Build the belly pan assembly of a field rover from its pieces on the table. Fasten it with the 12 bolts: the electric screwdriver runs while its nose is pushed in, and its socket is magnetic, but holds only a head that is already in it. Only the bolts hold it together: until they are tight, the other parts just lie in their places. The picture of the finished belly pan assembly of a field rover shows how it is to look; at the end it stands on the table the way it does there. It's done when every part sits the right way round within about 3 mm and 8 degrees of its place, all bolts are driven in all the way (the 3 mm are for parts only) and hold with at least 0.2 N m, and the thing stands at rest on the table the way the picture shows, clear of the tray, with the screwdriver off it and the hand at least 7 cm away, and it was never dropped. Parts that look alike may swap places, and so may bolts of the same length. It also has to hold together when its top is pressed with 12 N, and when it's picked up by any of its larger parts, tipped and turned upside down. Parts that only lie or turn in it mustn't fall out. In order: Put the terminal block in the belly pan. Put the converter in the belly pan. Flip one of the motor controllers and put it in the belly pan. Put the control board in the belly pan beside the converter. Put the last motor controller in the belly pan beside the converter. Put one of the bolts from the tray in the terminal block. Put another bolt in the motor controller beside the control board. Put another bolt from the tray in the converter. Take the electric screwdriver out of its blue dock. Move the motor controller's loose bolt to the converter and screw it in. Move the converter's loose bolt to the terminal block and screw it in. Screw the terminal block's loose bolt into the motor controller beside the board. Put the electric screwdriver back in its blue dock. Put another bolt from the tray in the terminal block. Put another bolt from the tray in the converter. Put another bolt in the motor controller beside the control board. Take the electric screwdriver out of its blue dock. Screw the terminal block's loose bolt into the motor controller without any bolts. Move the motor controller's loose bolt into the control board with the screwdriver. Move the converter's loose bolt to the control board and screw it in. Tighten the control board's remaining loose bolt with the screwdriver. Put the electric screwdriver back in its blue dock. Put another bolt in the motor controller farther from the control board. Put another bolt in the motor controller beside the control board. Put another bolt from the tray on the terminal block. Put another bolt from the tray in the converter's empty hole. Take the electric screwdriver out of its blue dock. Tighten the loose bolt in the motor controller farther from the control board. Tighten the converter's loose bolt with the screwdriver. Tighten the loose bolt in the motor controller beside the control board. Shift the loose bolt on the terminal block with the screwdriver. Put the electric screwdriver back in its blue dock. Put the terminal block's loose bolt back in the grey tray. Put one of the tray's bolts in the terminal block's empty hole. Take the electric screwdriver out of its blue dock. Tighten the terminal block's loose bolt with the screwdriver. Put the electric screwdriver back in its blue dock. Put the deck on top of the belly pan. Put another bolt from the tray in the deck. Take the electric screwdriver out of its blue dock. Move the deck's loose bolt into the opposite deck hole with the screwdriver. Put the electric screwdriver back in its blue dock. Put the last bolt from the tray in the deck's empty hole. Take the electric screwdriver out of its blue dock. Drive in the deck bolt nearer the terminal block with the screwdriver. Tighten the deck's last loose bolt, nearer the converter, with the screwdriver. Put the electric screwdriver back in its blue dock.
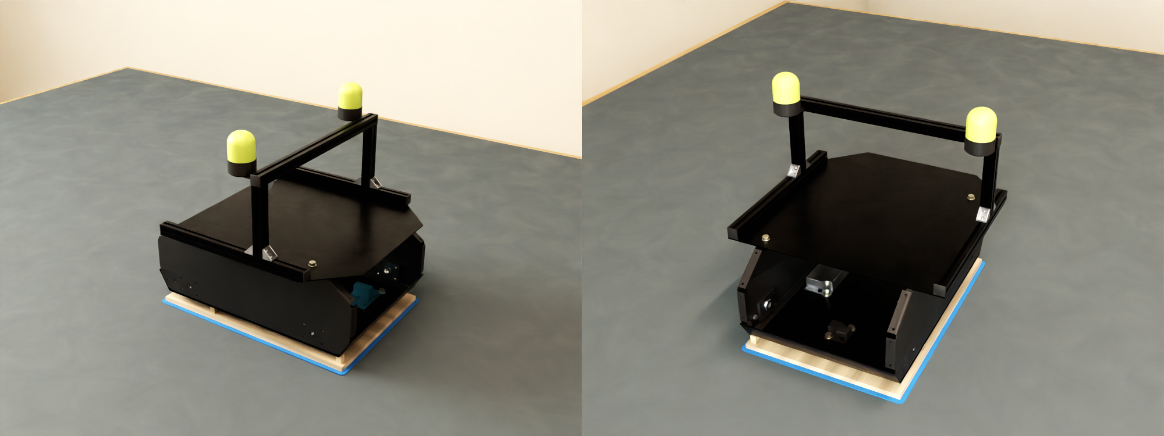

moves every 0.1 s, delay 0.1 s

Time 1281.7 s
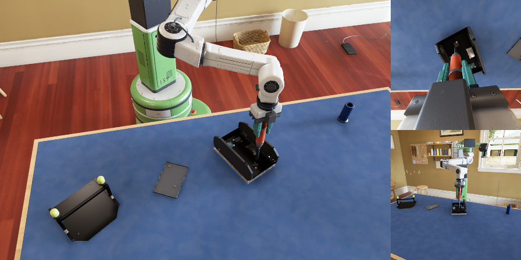C548 R563714437502600494407500464030e484643476

R490511503502501502500
R494512500503500502500
R499511497503500501500
R501509497503500501500
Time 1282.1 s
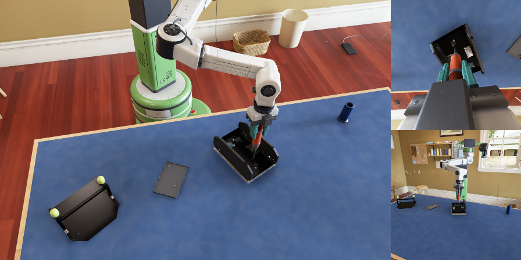C548 R560719438500600497406499465030e484645477

R500507498
R500504499501500500500
R500502500
R500501501
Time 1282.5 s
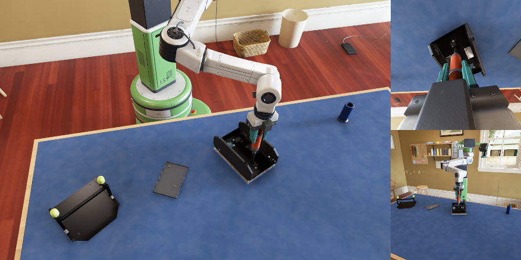C548 R561722437499600500406499465030e486647476

hold
hold
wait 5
R500500500
hold
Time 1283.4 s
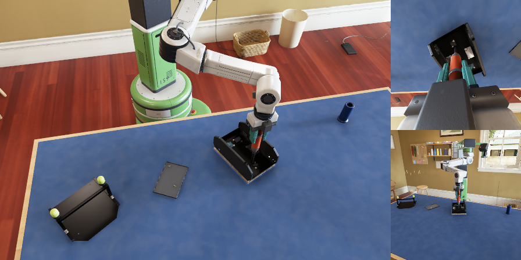C548 R561723437500600500406499465030e486648476

hold
hold
hold
hold
